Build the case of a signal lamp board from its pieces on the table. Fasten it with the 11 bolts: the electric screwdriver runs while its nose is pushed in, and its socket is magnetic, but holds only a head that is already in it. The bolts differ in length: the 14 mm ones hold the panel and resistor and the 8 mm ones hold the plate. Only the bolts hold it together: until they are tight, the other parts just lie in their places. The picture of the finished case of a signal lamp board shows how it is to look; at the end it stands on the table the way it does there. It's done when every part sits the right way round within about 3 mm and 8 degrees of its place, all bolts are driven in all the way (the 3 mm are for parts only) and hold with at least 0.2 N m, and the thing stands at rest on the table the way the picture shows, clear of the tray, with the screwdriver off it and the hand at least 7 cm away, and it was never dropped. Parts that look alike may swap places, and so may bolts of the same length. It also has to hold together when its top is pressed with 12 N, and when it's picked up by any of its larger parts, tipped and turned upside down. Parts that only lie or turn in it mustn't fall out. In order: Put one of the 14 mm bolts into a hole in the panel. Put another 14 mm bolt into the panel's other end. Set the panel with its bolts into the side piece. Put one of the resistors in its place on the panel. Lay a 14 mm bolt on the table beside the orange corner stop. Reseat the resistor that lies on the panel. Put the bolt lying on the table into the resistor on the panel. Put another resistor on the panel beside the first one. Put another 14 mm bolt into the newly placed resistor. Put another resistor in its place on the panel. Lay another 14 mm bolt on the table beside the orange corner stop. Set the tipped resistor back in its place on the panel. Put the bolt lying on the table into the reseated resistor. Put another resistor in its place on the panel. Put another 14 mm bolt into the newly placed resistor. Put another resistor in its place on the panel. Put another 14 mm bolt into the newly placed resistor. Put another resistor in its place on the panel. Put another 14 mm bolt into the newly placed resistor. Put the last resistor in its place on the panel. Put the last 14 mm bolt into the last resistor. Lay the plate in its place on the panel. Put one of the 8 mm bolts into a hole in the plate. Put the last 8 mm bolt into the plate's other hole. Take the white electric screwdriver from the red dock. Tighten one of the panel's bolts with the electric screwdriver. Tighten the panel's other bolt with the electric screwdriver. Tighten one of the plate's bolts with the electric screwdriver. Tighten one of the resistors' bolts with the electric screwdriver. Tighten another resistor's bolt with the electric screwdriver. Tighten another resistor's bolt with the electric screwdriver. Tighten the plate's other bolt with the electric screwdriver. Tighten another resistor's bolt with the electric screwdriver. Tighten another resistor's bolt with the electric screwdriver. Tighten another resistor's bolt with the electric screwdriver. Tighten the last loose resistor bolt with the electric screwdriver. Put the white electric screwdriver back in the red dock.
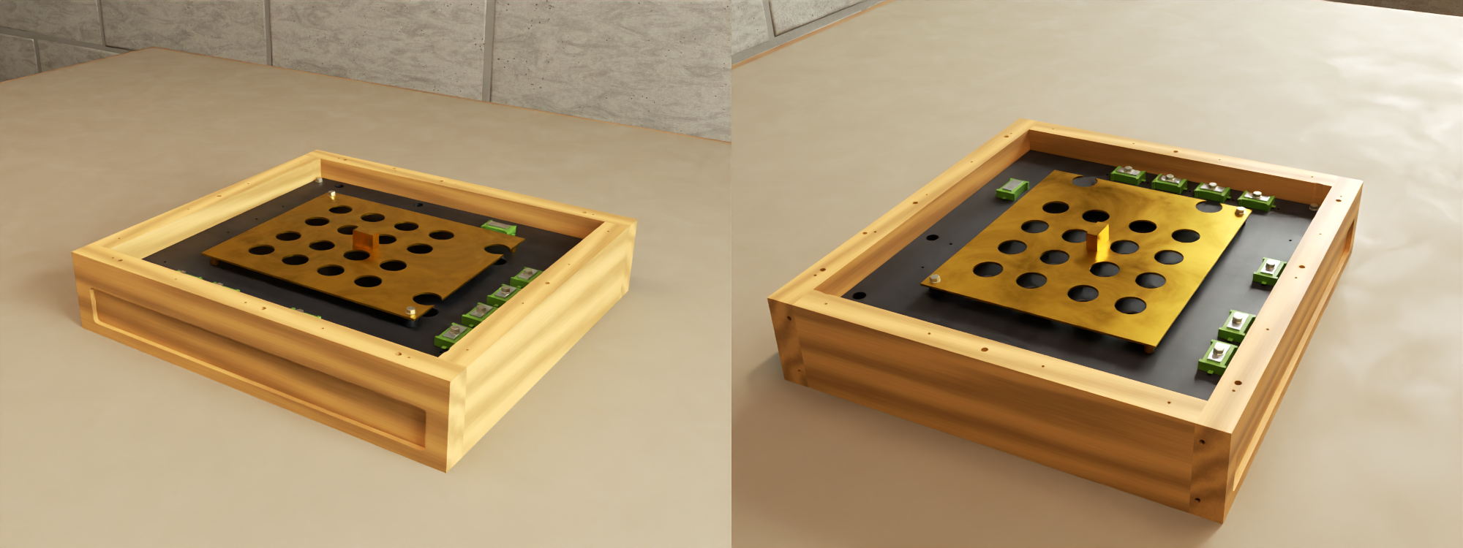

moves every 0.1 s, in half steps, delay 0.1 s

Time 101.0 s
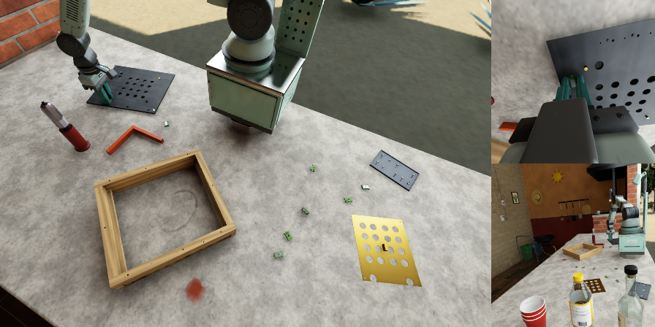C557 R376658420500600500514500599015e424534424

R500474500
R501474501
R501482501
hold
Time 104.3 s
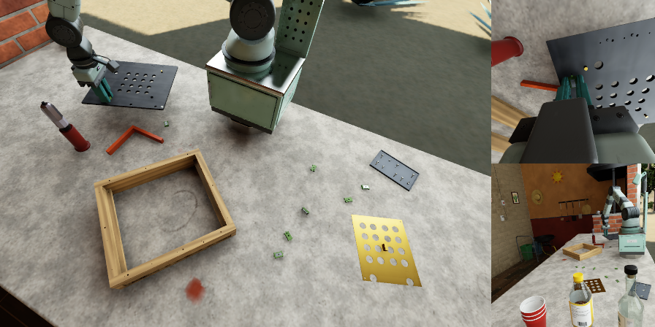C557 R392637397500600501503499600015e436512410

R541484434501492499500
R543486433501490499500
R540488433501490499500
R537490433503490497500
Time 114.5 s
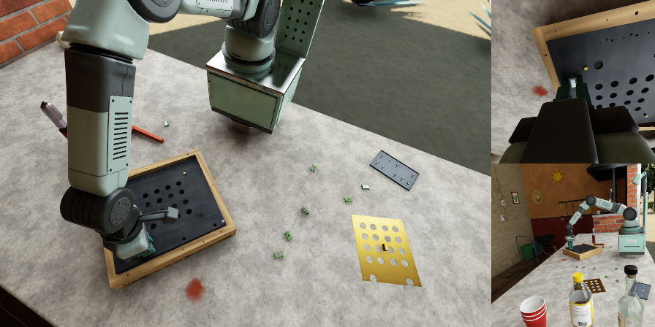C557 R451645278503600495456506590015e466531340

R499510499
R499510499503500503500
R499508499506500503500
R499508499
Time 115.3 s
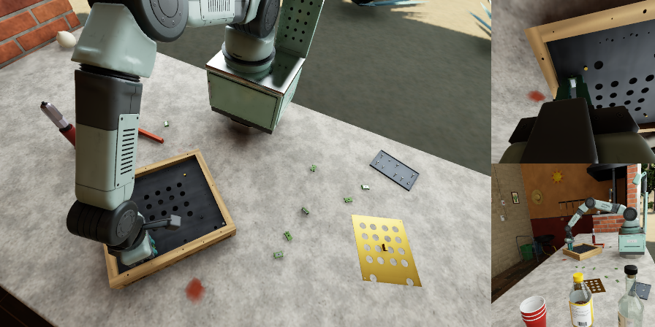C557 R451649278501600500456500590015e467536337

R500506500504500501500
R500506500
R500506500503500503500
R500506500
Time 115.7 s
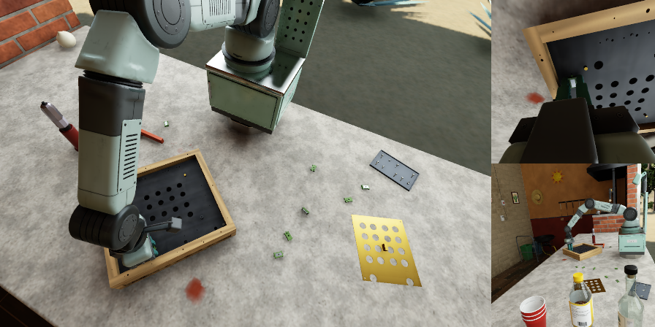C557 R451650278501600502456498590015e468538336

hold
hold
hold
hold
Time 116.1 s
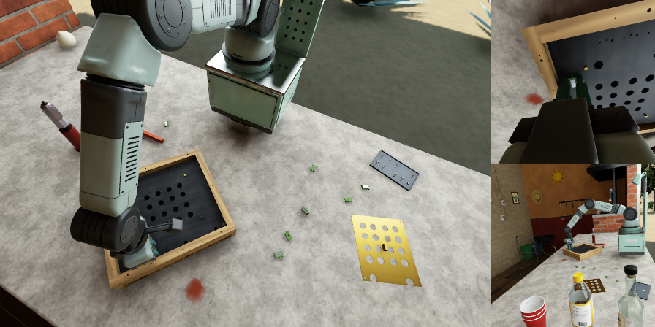C557 R452651278500600503456497590015e469538335

hold
hold
hold
hold
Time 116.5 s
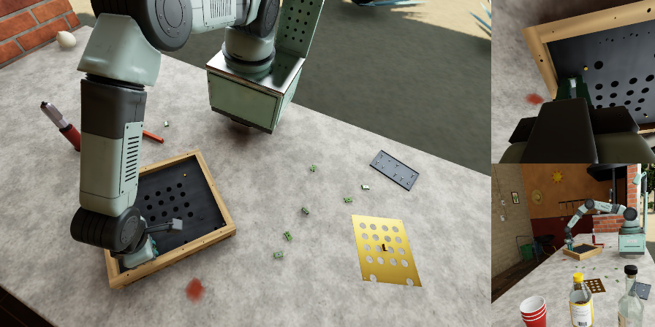C557 R452651278500600503456497590015e469538335

hold
hold
hold
hold
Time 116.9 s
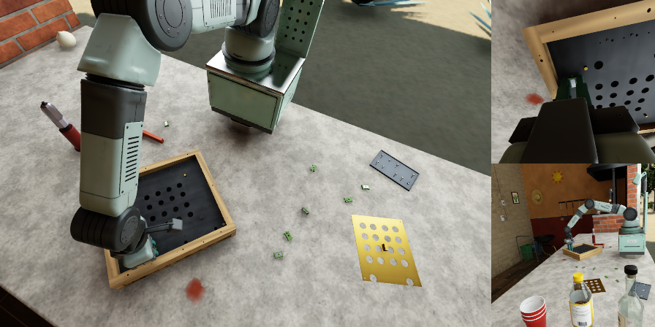C557 R452651278500600503456497590015e469538335

hold
hold
hold
hold
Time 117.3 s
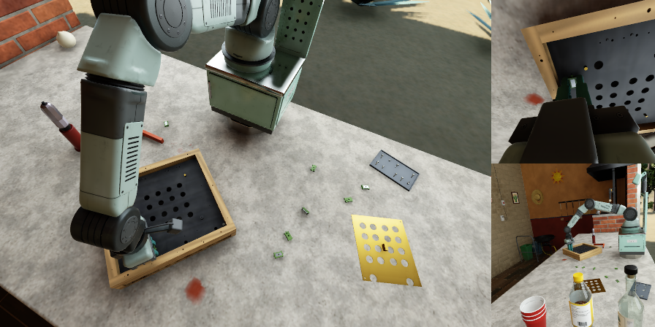C557 R452651278500600503456497590015e469538335

hold
hold
hold
hold
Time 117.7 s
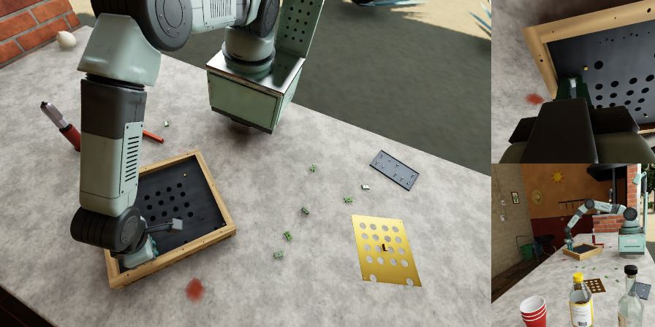C557 R452651278500600503456497590015e469538335

hold
hold
hold
hold
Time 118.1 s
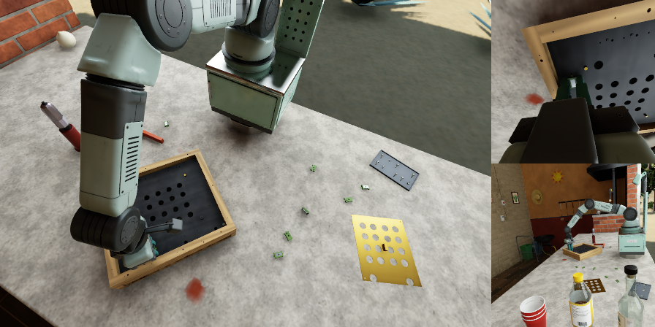C557 R452651278500600503456497590015e469538335

hold
hold
hold
hold
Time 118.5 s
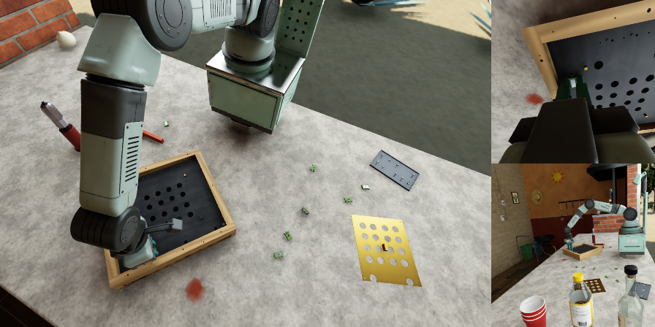C557 R452651278500600503456497590015e469538335

hold
hold
hold
hold
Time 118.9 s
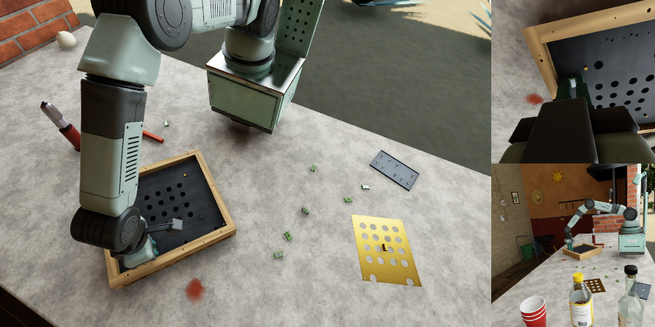C557 R452651278500600503456497590015e469538335

hold
hold
hold
hold
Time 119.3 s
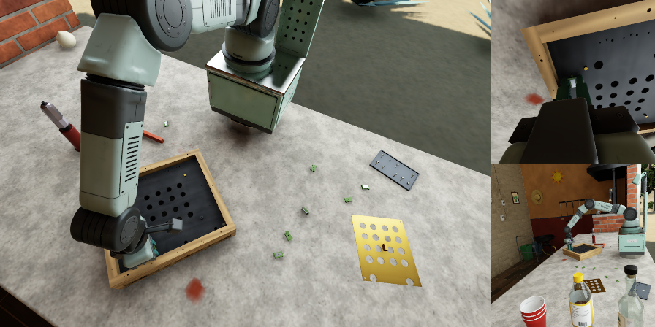C557 R452651278500600503456497590015e469538335

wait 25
R500504500500500500514
R500504500500500500506
hold
hold
hold
hold
hold
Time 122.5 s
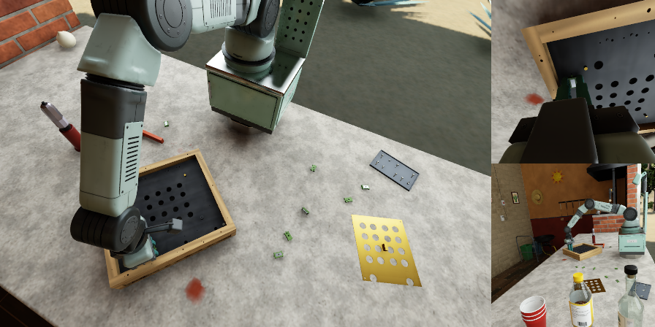C557 R451651278500600503456497590020e469538335

R501496499
R501486499
R503468500
R504454501500502500504
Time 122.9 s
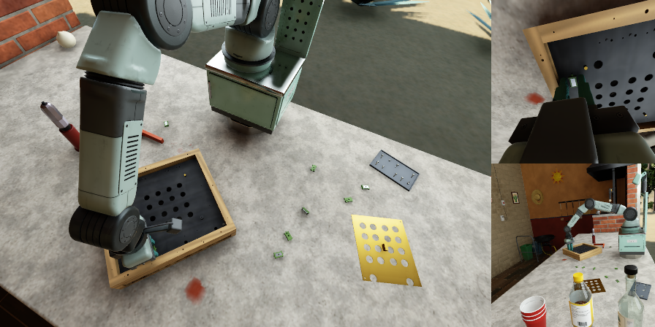C557 R451649278500600503456497590021e469537336

R524448501500516500500
R555454500499534501500
R582464499499550501500
R596478501499558501500
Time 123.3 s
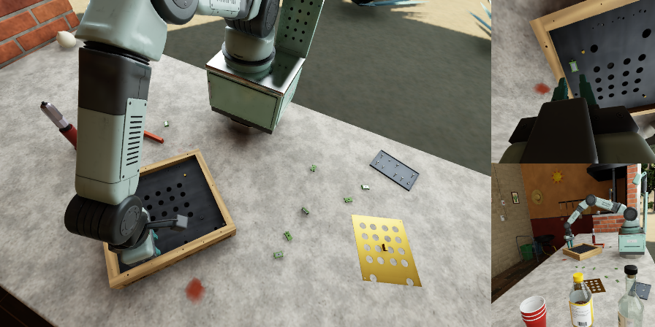C557 R458639278500600502468498595025e474528337

R602488501499562501500
R606494500500564500505
R603500500500564500500
R603504500499562501500
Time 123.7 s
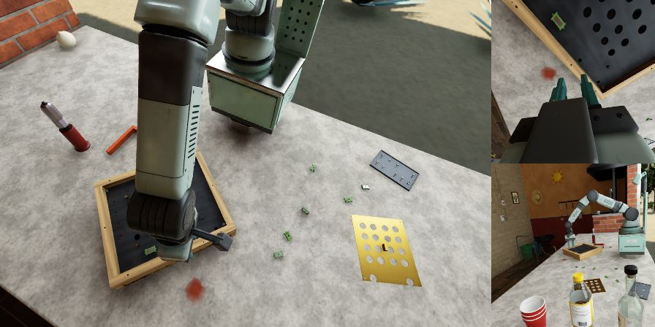C557 R480636278500600501514499599030e491521335

R600508500499562501500e576496493
R600512500500564500503
R600518500500562500500
R608524501500562500500
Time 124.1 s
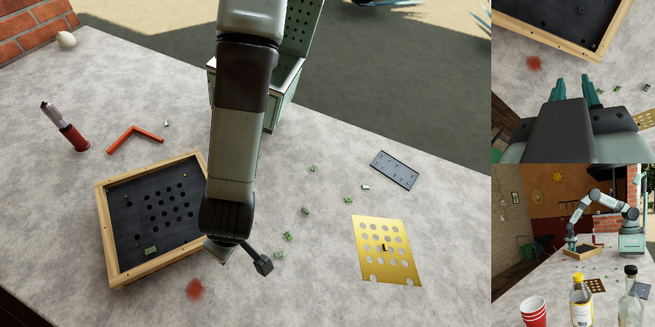C557 R502637278500600501558500581033e509520333

R602532501499562501500
R599542501497562500500
R582550501499552499500
R562556502500538500500
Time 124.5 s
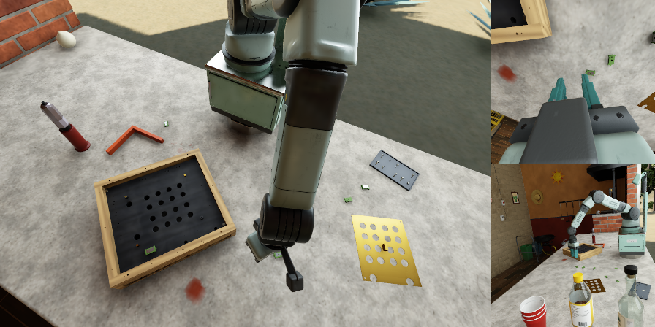C557 R524644278500600500589500546033e527525332

R538548501500524500500
R518534501e524528495
R507520498499504499500
R504510499
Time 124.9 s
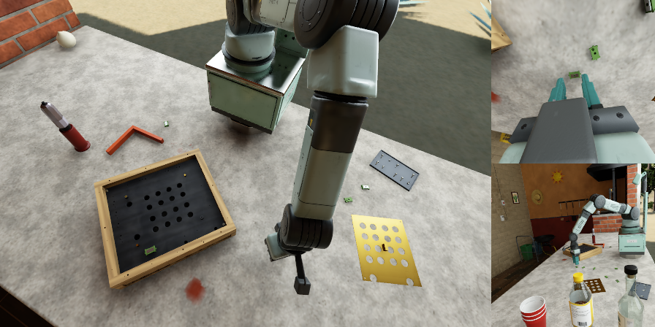C557 R534654278500600500596500528033e536534331

R500504500
hold
hold
hold
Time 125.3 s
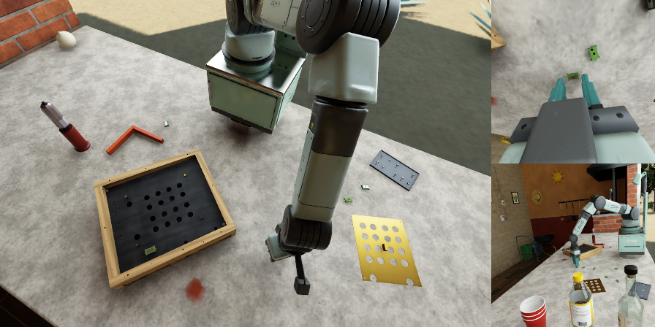C557 R534656278500600499596500527033e537535331

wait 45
R500504500
R500508500
R500510500500502500500
R500510500
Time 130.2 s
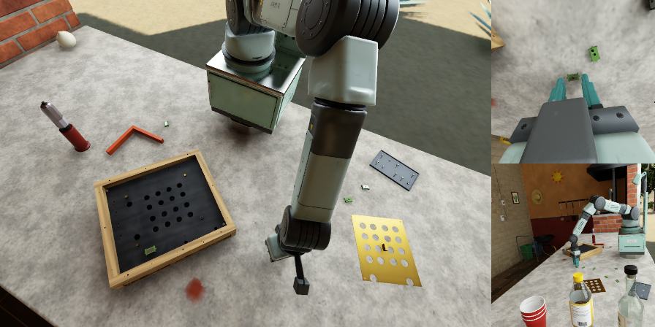C557 R534657278500600500596500527033e537535330

R500510503500502500500
R500510503
R500508500
R499508499
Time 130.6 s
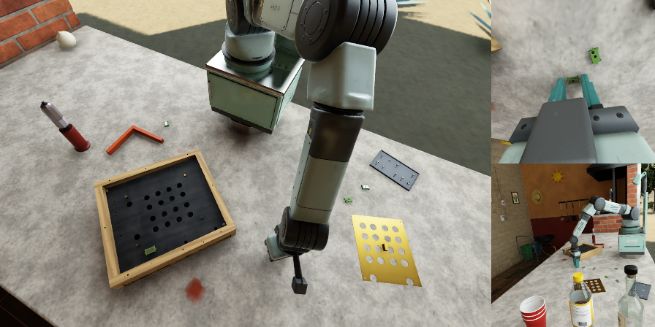C557 R534659279500600500597500526033e537537330

R500506500
R501506501500502500500
R500504500
R500504500
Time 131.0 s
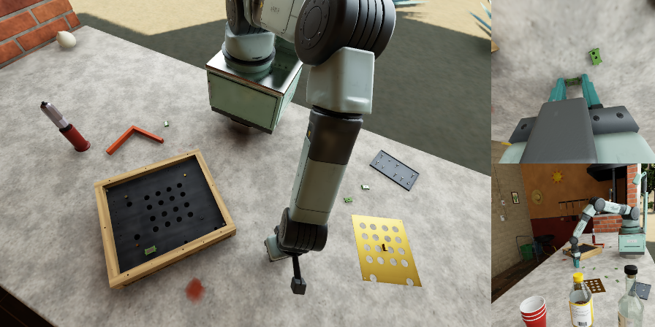C557 R534661279500600500597500525033e537538329

R500504500
R500504500
R500504500
R500504500
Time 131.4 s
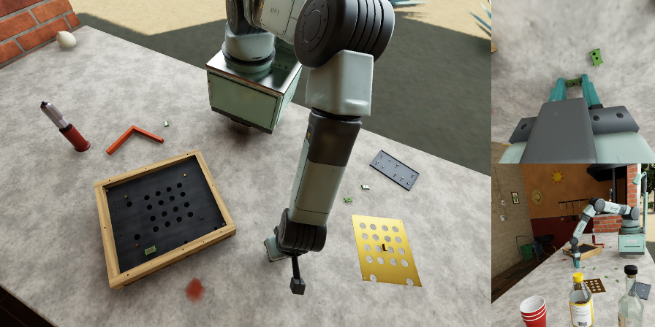C557 R534661279500600500597500525033e537539329

R500500500
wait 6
R500498500
R500496500500500500494
hold
R500498500
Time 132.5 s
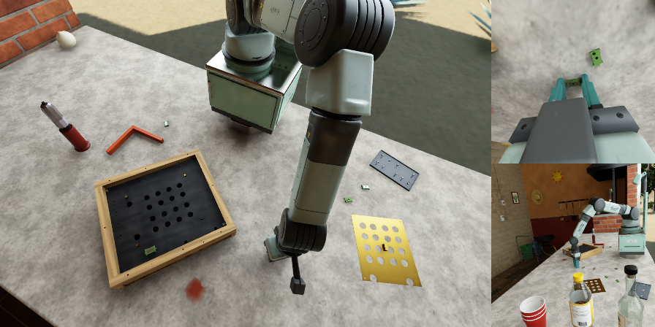C557 R534661279500600500597500525027e537539329

R500500500500500500494
hold
R500500500500500500494
hold
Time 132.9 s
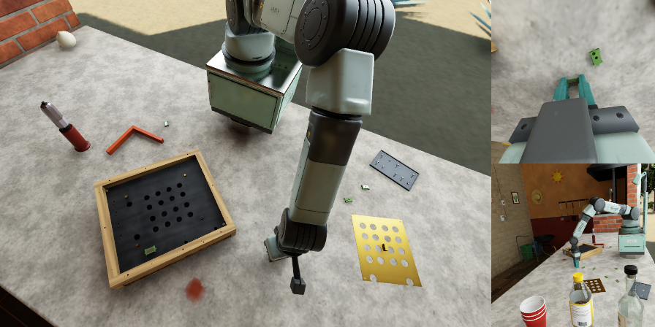C557 R534661279500600500597500525022e537538329

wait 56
R500488500
R500472500
R497450500499500501500
R493430499
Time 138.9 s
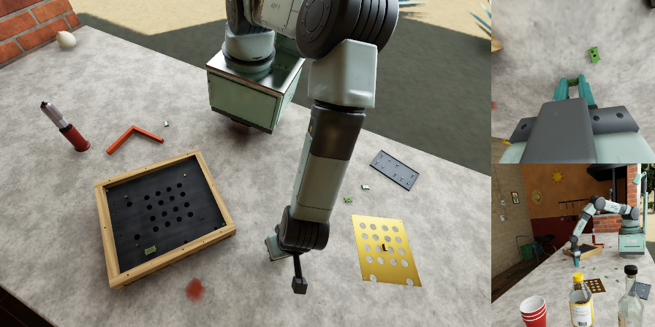C557 R534657279500600499597500525022e537536330

R490412496494500500500
R483402497492498500500
R472396498487498502500
R465400496482500502500
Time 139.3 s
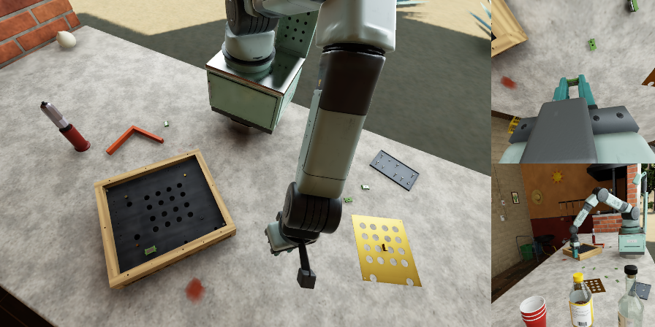C557 R531637278500600494597502525022e536522337

R453400494475500503500
R443408495472500506500
R433414497468500508500
R425418494462498511500
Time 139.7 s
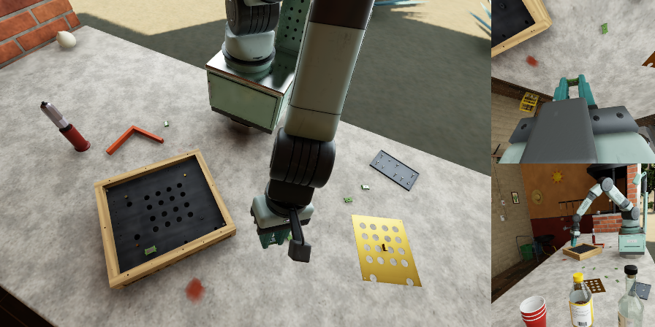C557 R520616277497597474596510524022e531504349

R415424493459498513500
R412430493458500518500
R405434495457502522500
R402440495455502526500
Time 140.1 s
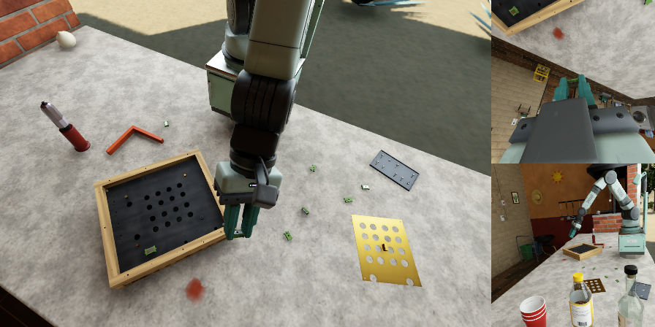C557 R501599276487583446594528519022e522492361

R395444496454504531500e472486517
R395450496457506533500
R394454495457508536500
R391458498458510540500
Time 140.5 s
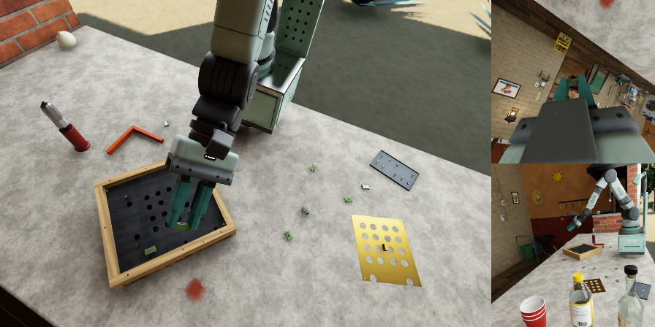C557 R478587275468555423585553503022e515488365

R388462501460512545500
R390466502461514546500e496554429
R390470502463516550500
R391472503466518550500
